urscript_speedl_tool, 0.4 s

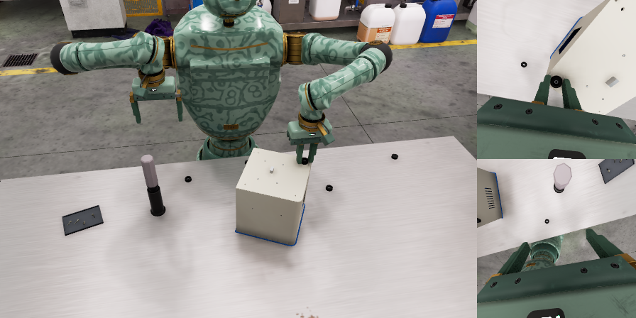R -230 618 887, 0 100 0, -100 0 -8, 110. L 192 701 801, 0 100 1, -99 0 -15, 24. Base. Camera 1667, 0 66 75, 100 0 0

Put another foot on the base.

speedl(in_tool([-0.003, -0.006, 0.003, 0.00, 0.00, 0.00]), a=5) # right
rq_move(0) # right
speedl(in_tool([-0.003, -0.007, -0.018, 0.00, 0.00, -0.01]), a=5) # left
rq_move(171) # left
set_base([0.000, 0.000, 0.000])
